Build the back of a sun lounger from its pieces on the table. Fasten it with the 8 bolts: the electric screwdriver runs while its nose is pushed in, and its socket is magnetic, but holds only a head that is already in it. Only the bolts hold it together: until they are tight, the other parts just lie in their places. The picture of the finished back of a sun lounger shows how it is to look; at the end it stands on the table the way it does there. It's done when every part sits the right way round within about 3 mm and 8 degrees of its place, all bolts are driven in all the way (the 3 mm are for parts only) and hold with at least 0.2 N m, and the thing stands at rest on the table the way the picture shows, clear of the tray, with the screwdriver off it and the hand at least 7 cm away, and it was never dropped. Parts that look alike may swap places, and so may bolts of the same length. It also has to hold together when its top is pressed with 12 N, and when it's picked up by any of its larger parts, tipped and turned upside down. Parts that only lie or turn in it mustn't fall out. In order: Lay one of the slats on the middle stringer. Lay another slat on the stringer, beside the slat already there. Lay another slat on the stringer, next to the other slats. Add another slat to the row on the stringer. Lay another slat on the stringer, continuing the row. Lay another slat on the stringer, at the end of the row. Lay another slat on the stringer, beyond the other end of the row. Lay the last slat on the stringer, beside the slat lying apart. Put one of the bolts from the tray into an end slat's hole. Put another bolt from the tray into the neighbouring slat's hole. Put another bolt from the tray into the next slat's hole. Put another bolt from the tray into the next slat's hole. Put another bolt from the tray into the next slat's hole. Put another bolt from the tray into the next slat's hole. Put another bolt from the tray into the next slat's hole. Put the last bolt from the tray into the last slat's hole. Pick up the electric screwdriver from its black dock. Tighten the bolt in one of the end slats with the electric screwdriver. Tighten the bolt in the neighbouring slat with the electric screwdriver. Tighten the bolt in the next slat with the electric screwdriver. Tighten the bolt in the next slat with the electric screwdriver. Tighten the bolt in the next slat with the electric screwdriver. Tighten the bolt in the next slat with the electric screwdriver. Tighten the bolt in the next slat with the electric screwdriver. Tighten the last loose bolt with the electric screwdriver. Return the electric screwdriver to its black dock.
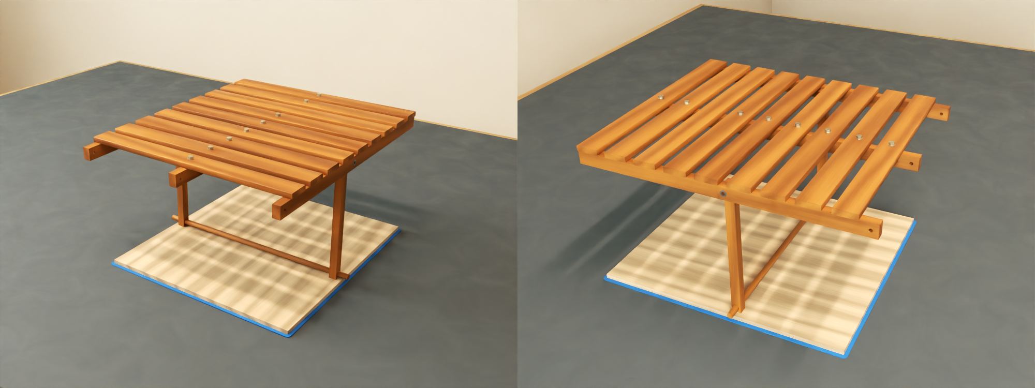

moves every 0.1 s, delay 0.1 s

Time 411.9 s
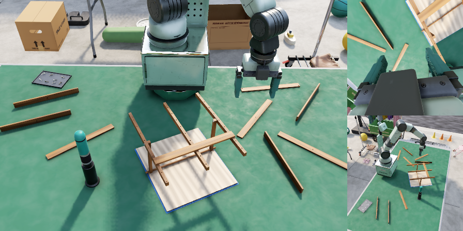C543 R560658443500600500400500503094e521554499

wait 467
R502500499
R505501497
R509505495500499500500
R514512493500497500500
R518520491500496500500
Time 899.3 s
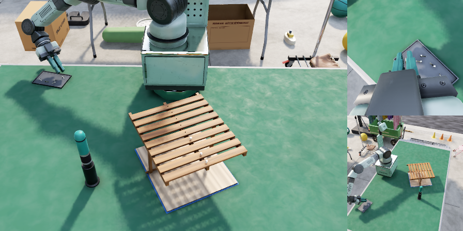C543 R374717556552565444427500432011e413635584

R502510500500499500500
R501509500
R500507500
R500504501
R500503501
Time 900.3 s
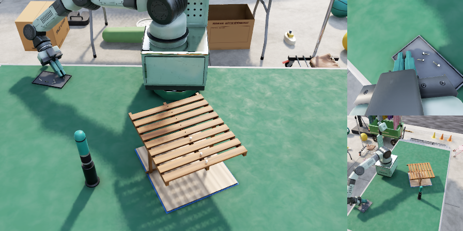C543 R375722556553565445427500431006e412640582

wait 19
R500498499
R500496499
R501491495
R504485489501501499500
R507479480504502499500
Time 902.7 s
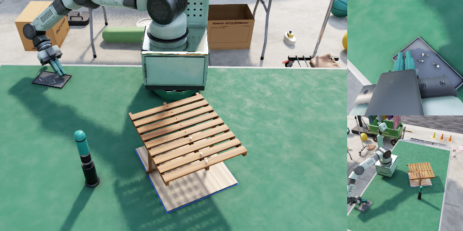C543 R375720555553564445427500431006e412638583

R510476471506504498500
R513476463509507496500
R516480458511509495500
R519483456512510494500e500461487
R521483454514511493500
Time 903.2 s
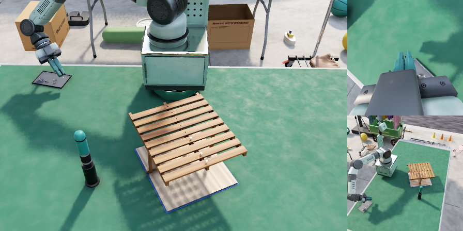C543 R382709537551569449421514441006e413613580

R522483454514512493500
R523483455514512494500
R525484456513512495500
R525485458513512495500
R526485459514513494500
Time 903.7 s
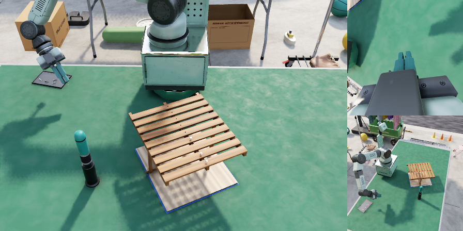C543 R393701515548575456413534463006e413597568

R527484459514513494500
R528484460513513495500
R529484462513513496500
R531484463513514496500
R532484463513514496500
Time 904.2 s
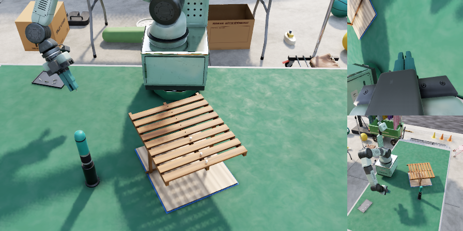C543 R409692492545582465412548498006e420577545

R532485463513514496500
R532485465513514497500
R534485465512514497500
R535484466512514497500
R537485466513515497500
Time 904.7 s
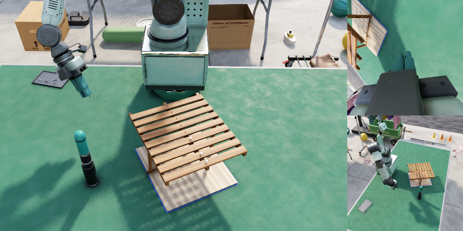C543 R425685476542586472418549528006e429568529

R536487468512515498500
R538488468512515499500
R539488469512515499500
R541489470512515499500
R541490472512515499500
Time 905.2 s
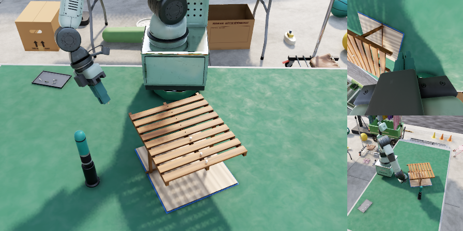C543 R445678458539590481432542560006e445559512

R543490473512515499500
R544491474512516500500
R543492476511516500500
R544492477511516500500
R545494478511516501500
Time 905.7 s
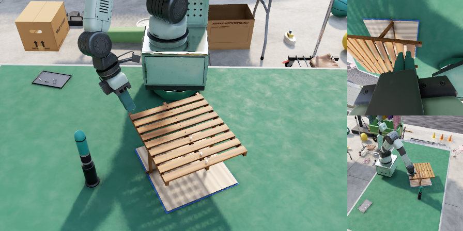C543 R468673445535593491452526584006e463555500

R546497479511515502500
R547503480511515501500
R547510481510515501500
R543516483508513501500
R537518486506510501500
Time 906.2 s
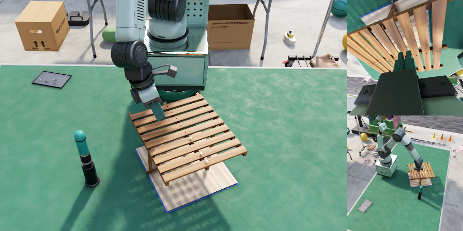C543 R492673434532595500477508597006e479557489

R525516490504506501500
R515513494502503500500
R507508497
R503503499500501500500
hold
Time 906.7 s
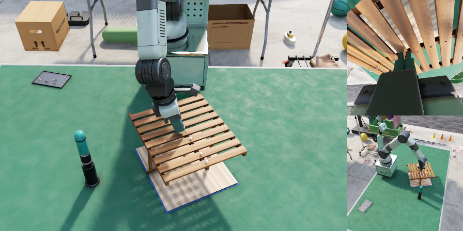C543 R504681429531595503487501599006e485563480

R500500500
hold
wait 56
R501500500500500498500
R503501501501500497500
R504502501501500496500
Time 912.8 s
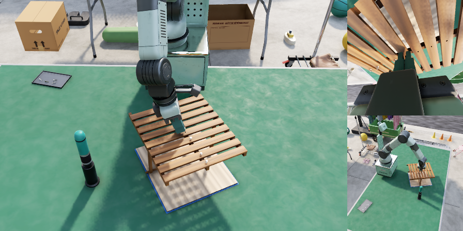C543 R505681429532595503488501599006e485563480

R504503501500500497500e491504498
R502502500500500497500
R501502500
R500502500
R500502500
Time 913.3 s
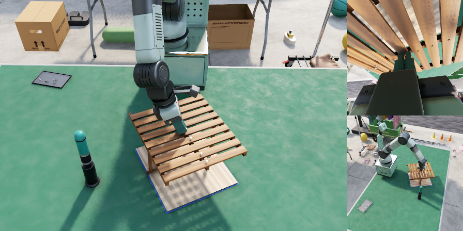C543 R506682430536593504488500599006e482565479

hold
R500502500
hold
hold
hold
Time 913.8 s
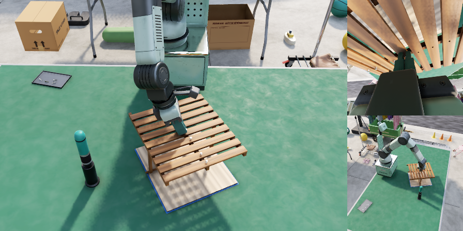C543 R506683430536593504488500599006e482565479

hold
hold
hold
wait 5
R500501500500500500515
R500501500500500500505
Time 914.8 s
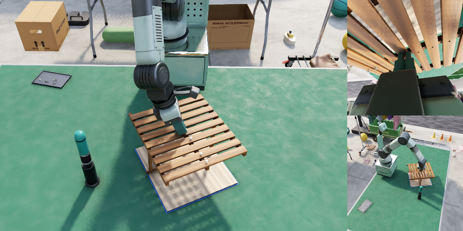C543 R506683430536593504488500599006e482565479

hold
hold
hold
hold
hold
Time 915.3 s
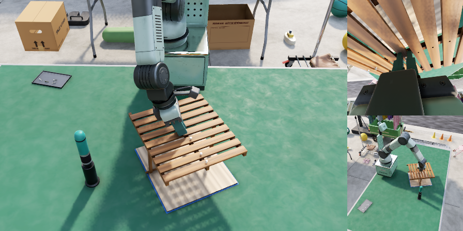C543 R506683430536593504488500599011e482565479

hold
hold
hold
hold
hold
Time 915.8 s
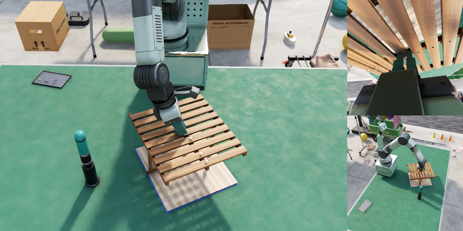C543 R506683430536593504488500599011e482565479

hold
hold
hold
hold
hold
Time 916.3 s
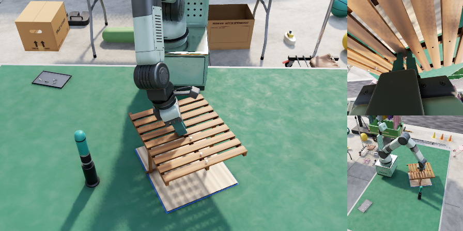C543 R506683430536593504488500599011e482565479

hold
hold
hold
hold
hold
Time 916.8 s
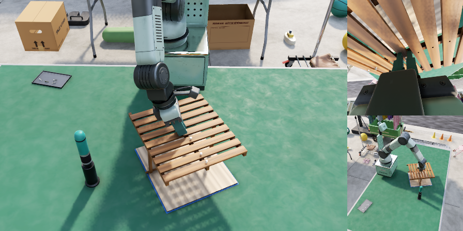C543 R506683430536593504488500599011e482565479

hold
hold
hold
hold
hold
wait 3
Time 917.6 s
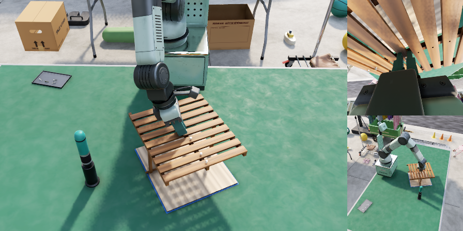C543 R506683430536593504488500599011e482565479

hold
hold
hold
hold
hold
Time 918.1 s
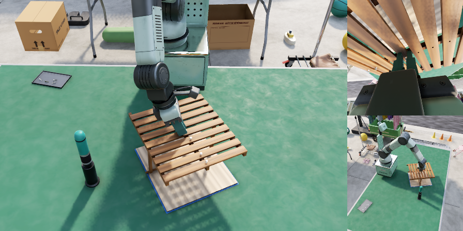C543 R506683430536593504488500599011e482565479

hold
hold
hold
hold
hold
hold
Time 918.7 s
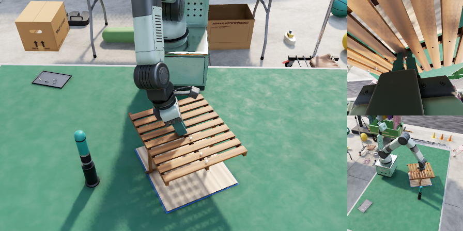C543 R506683430536593504488500599011e482565479

hold
hold
hold
hold
hold
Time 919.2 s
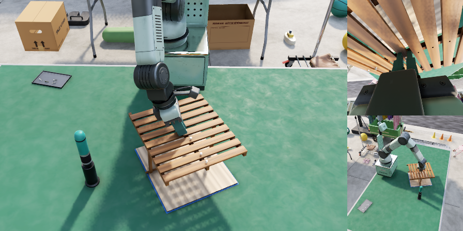C543 R506683430536593504488500599011e482565479

hold
hold
hold
hold
hold
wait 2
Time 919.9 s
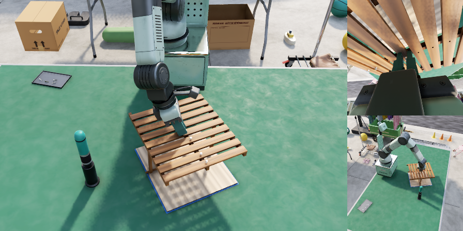C543 R506683430536593504488500599011e482565479

hold
hold
hold
hold
hold
